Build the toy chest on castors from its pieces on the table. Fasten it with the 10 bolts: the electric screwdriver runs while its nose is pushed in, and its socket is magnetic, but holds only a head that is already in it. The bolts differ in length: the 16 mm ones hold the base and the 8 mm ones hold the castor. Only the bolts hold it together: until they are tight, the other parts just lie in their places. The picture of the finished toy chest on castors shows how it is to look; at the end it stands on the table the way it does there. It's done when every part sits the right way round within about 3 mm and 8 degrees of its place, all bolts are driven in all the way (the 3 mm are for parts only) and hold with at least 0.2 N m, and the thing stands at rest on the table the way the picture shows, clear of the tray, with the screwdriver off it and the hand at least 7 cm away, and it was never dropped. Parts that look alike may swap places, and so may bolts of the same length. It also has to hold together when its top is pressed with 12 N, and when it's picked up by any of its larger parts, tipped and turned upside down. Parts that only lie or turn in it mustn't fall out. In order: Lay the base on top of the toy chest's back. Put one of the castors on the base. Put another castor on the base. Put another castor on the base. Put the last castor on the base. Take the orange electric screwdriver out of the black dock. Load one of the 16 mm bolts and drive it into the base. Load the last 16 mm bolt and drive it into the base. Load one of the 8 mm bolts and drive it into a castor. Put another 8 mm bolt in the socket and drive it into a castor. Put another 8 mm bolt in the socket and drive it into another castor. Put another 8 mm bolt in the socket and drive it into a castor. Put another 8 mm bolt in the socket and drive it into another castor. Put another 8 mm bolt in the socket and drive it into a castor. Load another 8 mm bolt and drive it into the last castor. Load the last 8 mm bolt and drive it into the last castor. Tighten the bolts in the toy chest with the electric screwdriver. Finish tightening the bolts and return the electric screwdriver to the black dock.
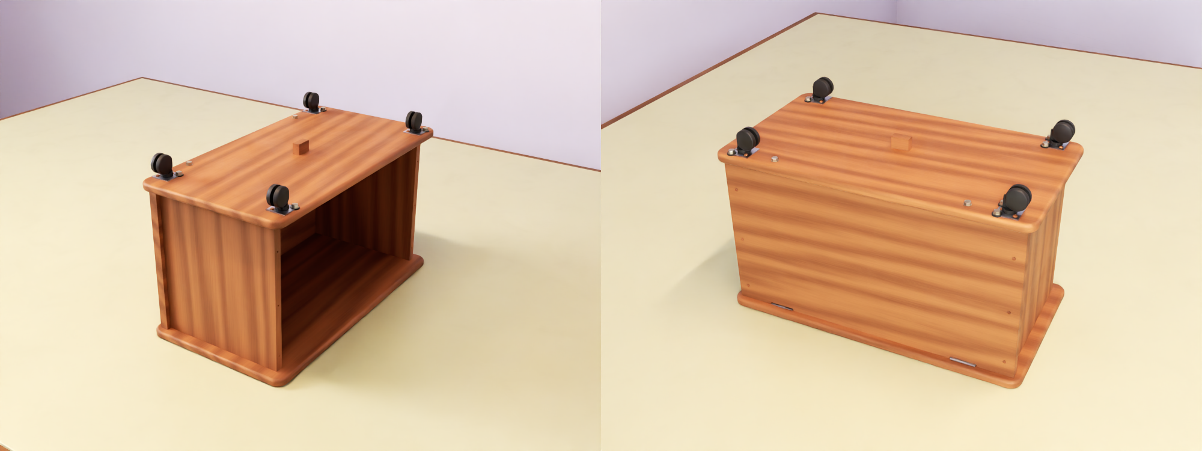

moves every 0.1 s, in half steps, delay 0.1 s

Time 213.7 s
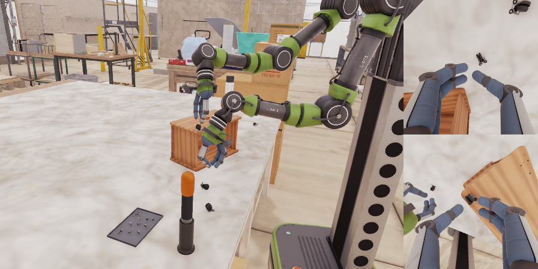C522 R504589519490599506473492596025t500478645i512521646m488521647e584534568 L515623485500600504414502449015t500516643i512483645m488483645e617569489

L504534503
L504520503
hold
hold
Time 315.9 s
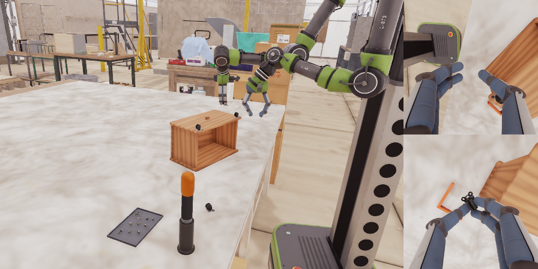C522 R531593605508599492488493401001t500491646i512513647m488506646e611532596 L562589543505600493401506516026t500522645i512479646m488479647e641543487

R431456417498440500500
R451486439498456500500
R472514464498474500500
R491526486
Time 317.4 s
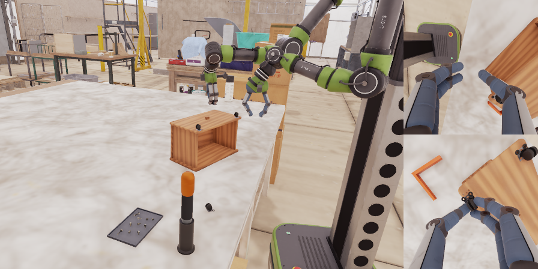C522 R517590590511599494527491404001t500491646i512513647m488505645e601526589 L562589543505600493401506516026t500522645i512479646m488479647e642543487

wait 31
R502500498
R502512498502500500500
R504526499506498501500
R504532501
R504530501
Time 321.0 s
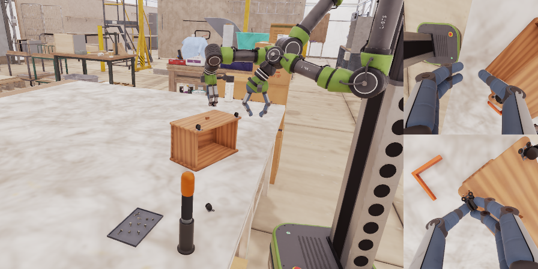C522 R517593590511599496528493404001t500491646i512513647m488505645e601526589 L562589543505600493401506516026t500522645i512479646m488479647e642543487

R502518500
hold
hold
hold
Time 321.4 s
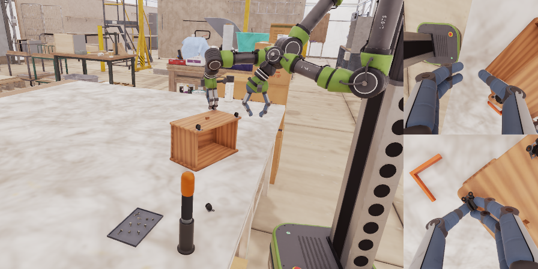C522 R517596590511599497528494404001t500491646i512513647m488505645e601526589 L562589543505600493401506516026t500522645i512479646m488479647e642543487

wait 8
Rm500501500
hold
hold
Rm500499500
hold
hold
hold
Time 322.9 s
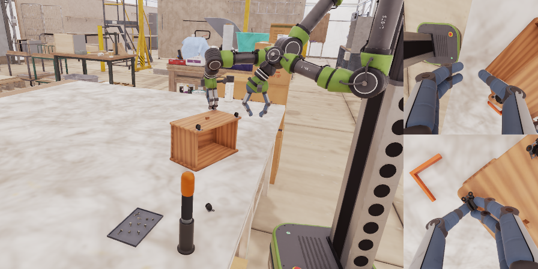C522 R517596590511599497528494404001t500491646i512513647m488506645e601526589 L562589543505600493401506516026t500522645i512479646m488479647e642543487

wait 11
R504504501502500500500m500499499
R504508501
R504510501
R502510500502500500500m500499500
R502508500
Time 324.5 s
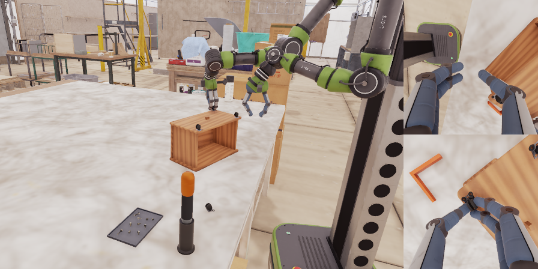C522 R518597590511599498528495404001t500491646i512513647m488505645e601526589 L562589543505600493401506516026t500522645i512479646m488479647e642543487

hold
Rt500504498i500497499m500500501
R502500498
hold
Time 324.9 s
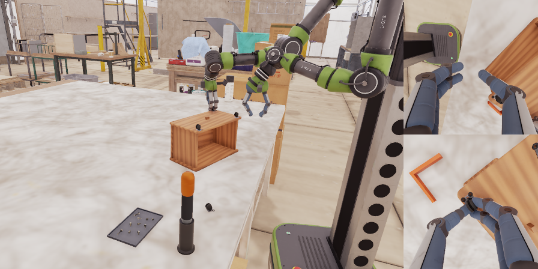C522 R518598590511599499528495404000t500494645i512510646m488505645e600525588 L563589543505600493401506516026t500522645i512479646m488479647e642543487

hold
R502500500
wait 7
Ri500497499
hold
hold
hold
hold
hold
hold
Rm500500499
hold
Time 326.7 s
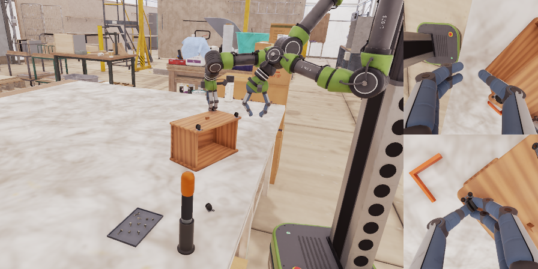C522 R518598590511599498528495404000t500495644i512510646m488505645e600525588 L563589543505600493401506516026t500522645i512479646m488479647e641543487

hold
Rm500501500
Rm500501501
hold
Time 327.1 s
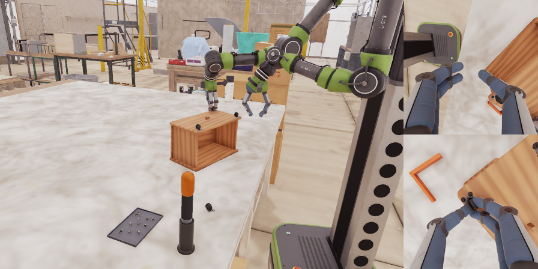C522 R518598590511599498528495404000t500495644i512510646m488505644e600525588 L562589543505600493401506516026t500522645i512479646m488479647e641543487

Ri500497499
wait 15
Rt500501500i500499500
R504498499t500499500i500501500
Rt500498500i500502500m500502500
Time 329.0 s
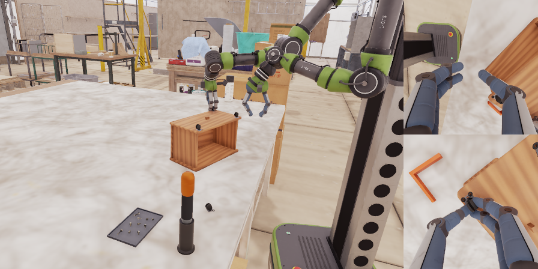C522 R518598590511599498528495404000t500495644i512511646m488505645e600525588 L562589543505600493401506516026t500522645i512479646m488479647e642543487

Rt500497500i500503500m500504500
Rt500490500i500507499m500509500
R502498500t500485501i500508500m500512501
Rt500488501i500505500m500510501
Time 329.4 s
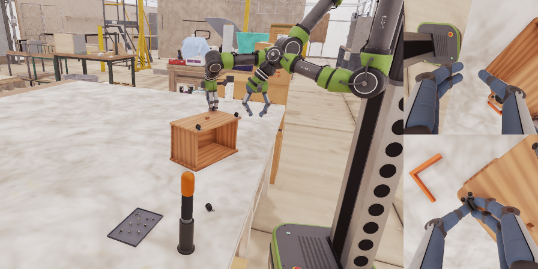C522 R518598590511599498528495404004t500490644i512515646m488509645e600525588 L562589543505600493401506516026t500522645i512479646m488479647e642543487

Rt500494501m500507502
Rm500504501
Rm500503501
R502494500m500503501
R502486500t500499500i500501501m500504501
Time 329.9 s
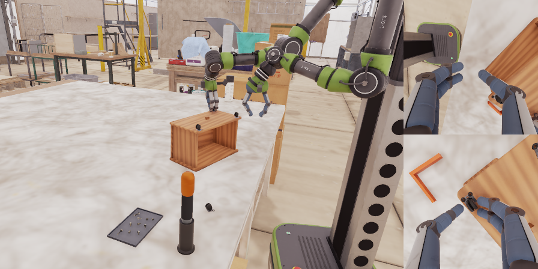C522 R518598590511599498528495404023t500479645i512520646m488518646e600525588 L562589543505600493401506516026t500522645i512479646m488479647e642543487

R502474500
R502462500i500501500m500501500
R502458500
R504460499
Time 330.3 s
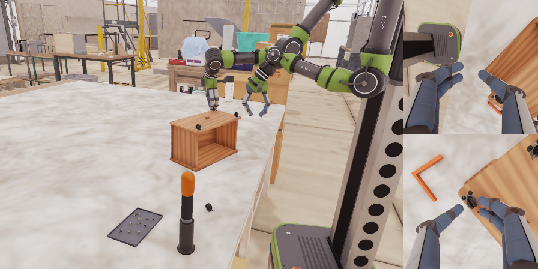C522 R518595590511599498528495404026t500478645i512521647m488522647e601526589 L562589543505600493401506516026t500522645i512479646m488479647e642543487

R504472499
hold
R502494500
hold
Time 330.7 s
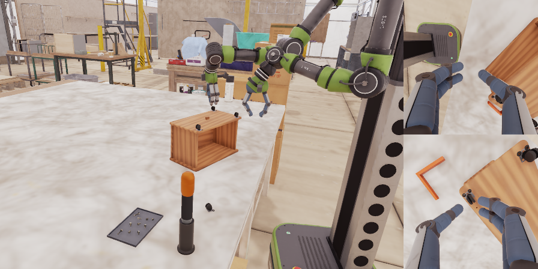C522 R518589590511599498528495404026t500478645i512521646m488521647e602526589 L563589543505600493401506516026t500522645i512479646m488479647e642543487

hold
R502498500
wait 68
R502496500 L502496500
R502490500 L502488500
R506480499 L502474500
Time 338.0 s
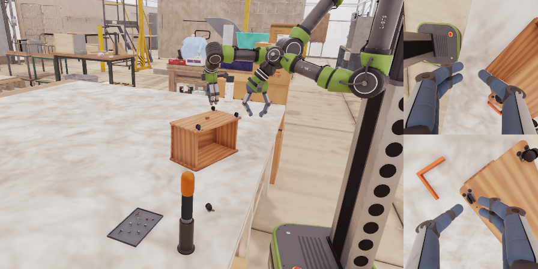C522 R518589590511599498528495404026t500478645i512521646m488521647e602526589 L562589543505600493401506516026t500522645i512479646m488479647e642543487

R518462500500502502500 L502448498
R539450497500506502500t500499500i500501500 L502426498
R572444496500512502500 L502412498
R601456495498518502500i500501500m500501500 L502414498
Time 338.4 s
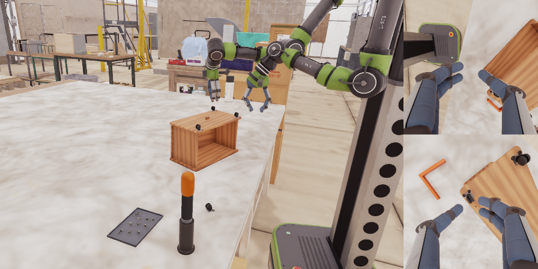C522 R520584590510599498527496404026t500478645i512521646m488521647e605528589 L562582543505600493401506516026t500522645i512479646m488479647e641543488

R621478497498520502500 L502432498
R629504499498522502500t500499500i500501500 L502454500
R629532499498522502500
R625554498498522502500
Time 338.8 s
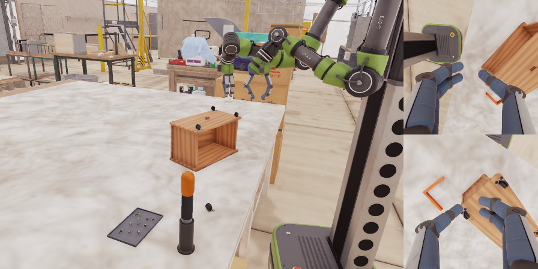C522 R538579589508600496516495402028t500477646i512522646m488522647e620536591 L562570543505600493401506516026t500522645i512479646m488479647e638543490

R617570494498520500500
R609582493498518500500
R604592492498516500500
R595600494498514502500
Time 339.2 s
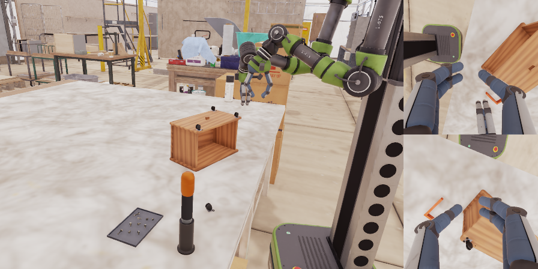C522 R558590588506600494504494400029t500476646i512522646m488522647e639541594 L562569543505600493401506516026t500522645i512479646m488479647e638543491

R585606492498514502500
R574608494498514502500
R564602494500512502500
R556590497500510502500
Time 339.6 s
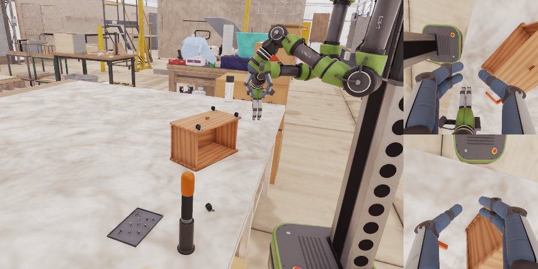C522 R573608586505600492496493400029t500476646i512522646m488522647e652543597 L562569543505600493401506516026t500522645i512479646m488479647e638543491

R541568498
R527544499
R515522499500502500500 L502498498
hold
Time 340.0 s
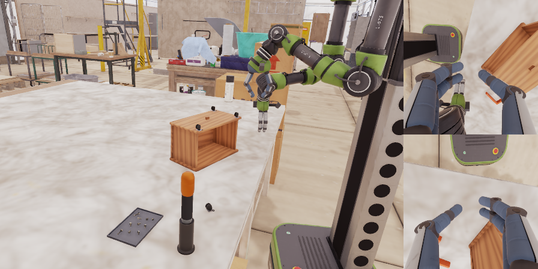C522 R580621586504600492491492401029t500476646i512522646m488522647e656543599 L562569543505600493401506516026t500522645i512479646m488479647e638543491

hold
R502498500
hold
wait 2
B501503500
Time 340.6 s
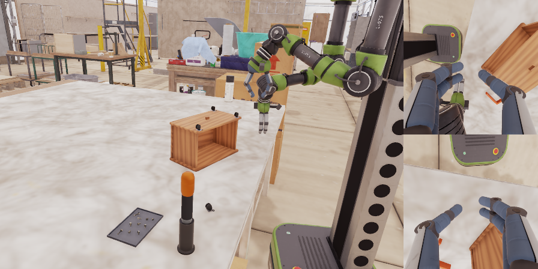C522 R581622586504600492491493401029t500476646i512522646m488522647e657543599 L562568543505600493401506516026t500522645i512479646m488479647e638543491

B502509500
B504517500
R499498494500500500500 B505524500
R500498492 B507531501
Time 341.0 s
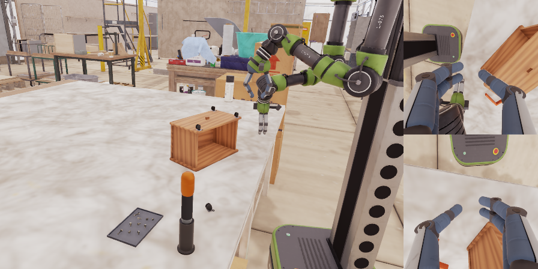C522 R580622582504600492491492401029t500476646i512522646m488522647e655543595 L561568540505600493401506516026t500522645i512479646m488479647e636543487

B508538501
B510544501
B511549500
B512554500
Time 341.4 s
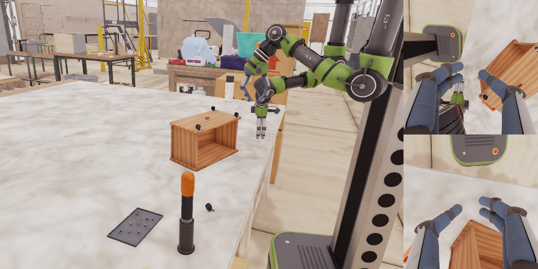C522 R574622565504600492491492401029t500476646i512522646m488522647e650543581 L555568522505600493401506516026t500522645i512479646m488479647e631543473

B513559501
B514563501
B514567501
B515569501
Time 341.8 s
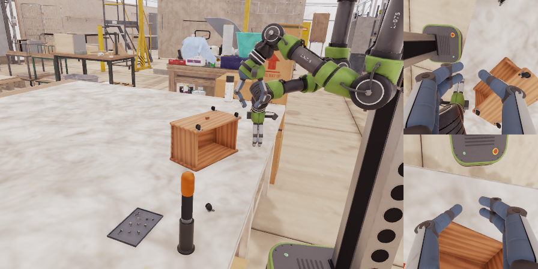C522 R565622541504600492491492401029t500476646i512522646m488522647e642543557 L547568498505600493401506516026t500522645i512479646m488479647e623543449

B515571501
B516572501
B516572501
B516571501
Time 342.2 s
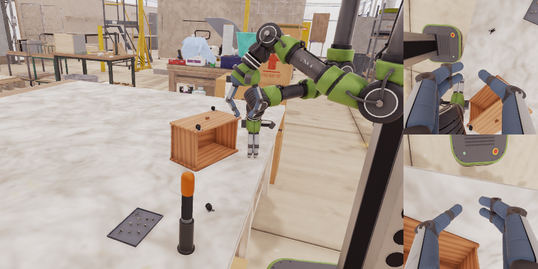C522 R555622511504600492492492401029t500476646i512522646m488522647e632543528 L537568468505600493401506515026t500522645i512479646m488479647e614543420

B515570501
B515568501
B514565501
B513561500
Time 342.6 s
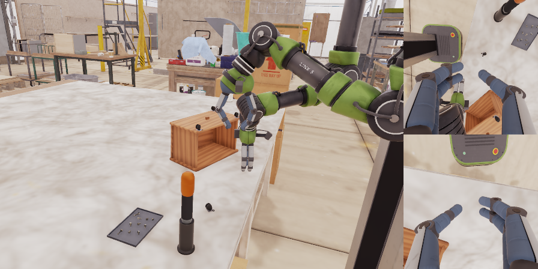C522 R545622483504600492492492401029t500476646i512522646m488522647e622543500 L527568440505600493401506515026t500522645i512479646m488479647e604543392

B512557500
B512552501
B511547501
B509541501
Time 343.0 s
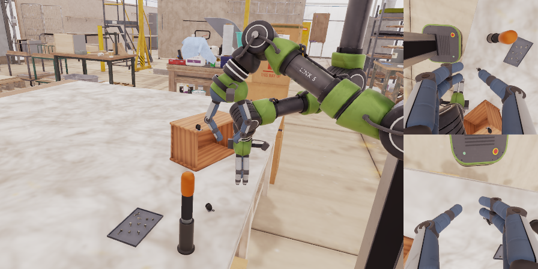C522 R537622459504600492492492401029t500476646i512522646m488522647e614543476 L519568416505600493401506515026t500522645i512479646m488479647e596543368

B508535500
B506528500
B505521500
B503514500
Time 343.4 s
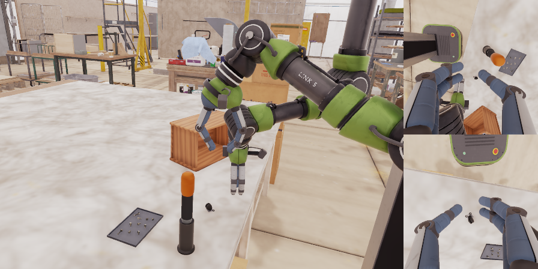C522 R533622446504600492492493401029t500476646i512522646m488522647e609543461 L514569403505600493401506515026t500522645i512479646m488479647e591543353

hold
hold
hold
hold
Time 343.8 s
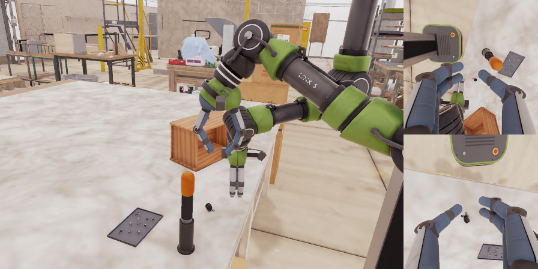C522 R532622444504600492492492401029t500476646i512522646m488522647e607543458 L514568401505600493401506515026t500522645i512479646m488479647e590543350

hold
hold
hold
hold
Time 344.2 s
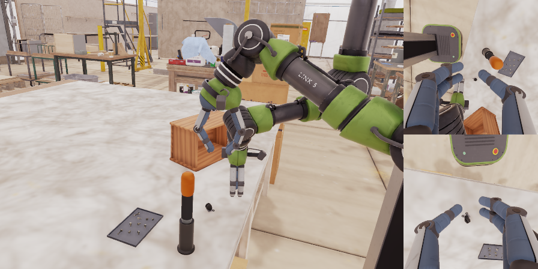C522 R532622444504600492492492401029t500476646i512522646m488522647e607543458 L514568401505600493401506515026t500522645i512479646m488479647e590543350

hold
hold
hold
hold
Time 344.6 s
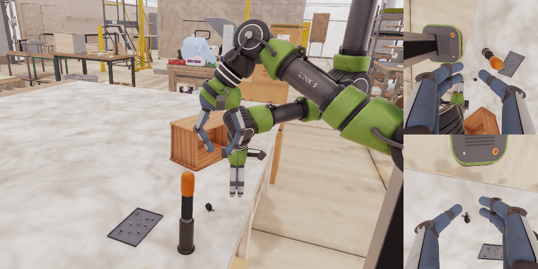C522 R532622444504600492492492401029t500476646i512522646m488522647e607543458 L514568401505600493401506515026t500522645i512479646m488479647e590543350

hold
hold
hold
hold
R500500500
